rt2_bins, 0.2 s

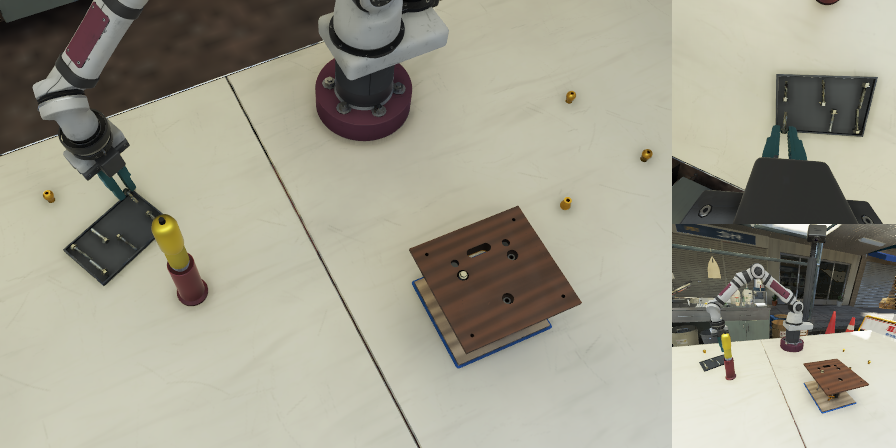R 22 -442 46, -3 8 -100, 36 -93 -9, 11. Camera 719 -395 1005, -45 21 -87, 43 90 0

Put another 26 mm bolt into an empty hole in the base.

0 129 133 130 128 128 126 255
